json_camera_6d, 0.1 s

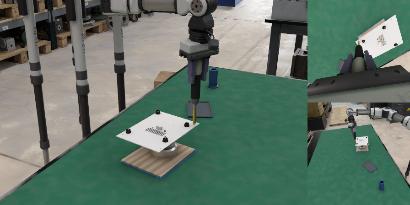R 132 -75 1185, -2 89 46, -85 23 -47, 34. Base. Camera 670, -1 -92 -40
{"arm": {"position": [0.132, -0.075, 1.185], "rotation": [0.528, 0.400, -0.749, -0.849, 0.231, -0.475], "gripper": 0.034}, "base": [0.000, 0.000, 0.000]}

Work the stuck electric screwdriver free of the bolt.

{"arm": {"position": [0.134, -0.076, 1.186], "rotation": [0.529, 0.391, -0.754, -0.849, 0.219, -0.482], "gripper": 0.000}, "base": [0.000, 0.000, 0.000]}
